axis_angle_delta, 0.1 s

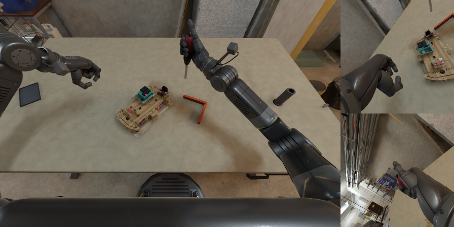R 567 -13 308, 14 98 16, 98 -16 9, 0, tips 66 95 79, 21 37 79, 5 33 68, -11 31 65, -31 58 81. L 465 301 201, 1 0 -100, -90 44 -1, 4, tips 18 -33 107, 19 -60 107, 6 -44 74, -10 -41 66, -21 -39 60. Base. Head 0 55. Camera 93 1 583, 52 0 -85, 0 -100 0

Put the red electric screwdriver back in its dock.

right position: -0.1 -5.4 0.0; rotation: -0.01 0.01 -1.00 4.5; thumb: -0.2 0.1 0.0; index: 0.0 0.0 -0.3; middle: 0.0 0.1 -0.2; ring: 0.0 0.1 -0.2; little: 0.0 0.1 0.1
left position: -3.2 2.1 3.5; rotation: -0.01 0.05 1.00 10.0; gripper: 0.4; thumb: 0.0 0.0 0.0; index: 0.0 0.0 0.0; middle: 0.0 0.0 0.0; ring: 0.0 0.0 -0.1; little: 0.0 0.0 0.0
